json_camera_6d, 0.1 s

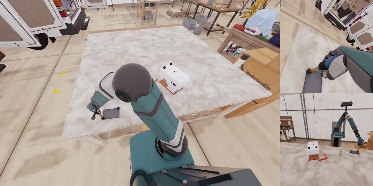R -324 142 710, 8 56 82, -92 -27 28, 27, tips 15 25 124, 24 69 125, 5 67 126. Base. Camera 800, 0 -59 -80
{"arm": {"position": [-0.324, 0.142, 0.710], "rotation": [-0.377, 0.780, -0.500, -0.923, -0.269, 0.275], "gripper": 0.027, "thumb": [0.015, 0.025, 0.124], "index": [0.024, 0.069, 0.125], "middle": [0.005, 0.067, 0.126]}, "base": [0.000, 0.000, 0.000]}

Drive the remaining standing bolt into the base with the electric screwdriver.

{"arm": {"position": [-0.323, 0.144, 0.713], "rotation": [-0.378, 0.780, -0.498, -0.922, -0.269, 0.278], "gripper": 0.013, "thumb": [0.018, 0.055, 0.114], "index": [0.021, 0.052, 0.120], "middle": [0.005, 0.053, 0.120]}, "base": [0.000, 0.000, 0.000]}
